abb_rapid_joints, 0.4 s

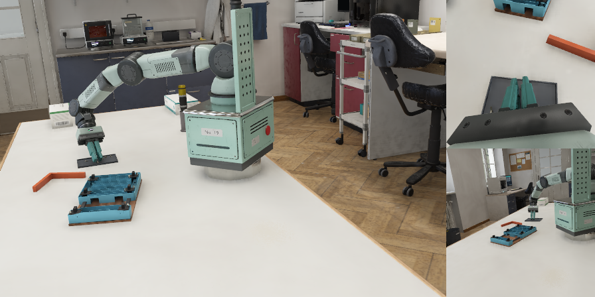R joints -8 89 -11 37 35 93 20, 518 107 786, -58 36 -73, 47 88 7, 11. Camera -783 1411 1347, 48 -83 -30, -87 -48 -6
MoveAbsJ [-8.3,89.3,-11.1,37.2,35.2,92.6,20.1], vmax, fine, tool0;
g_MoveTo 10.6;

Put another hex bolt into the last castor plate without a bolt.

MoveAbsJ [-8.2,90.3,-11.0,35.9,35.2,92.8,20.4], vmax, fine, tool0;
